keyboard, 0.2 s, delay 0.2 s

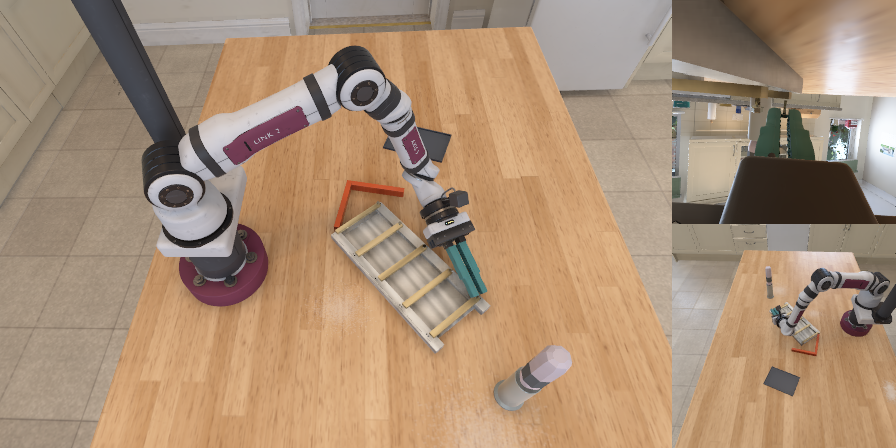R 214 686 321, 35 33 -88, 93 0 37, 6. Camera 1489, -5 82 57, 100 6 0

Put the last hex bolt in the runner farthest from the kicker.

> f3 x5
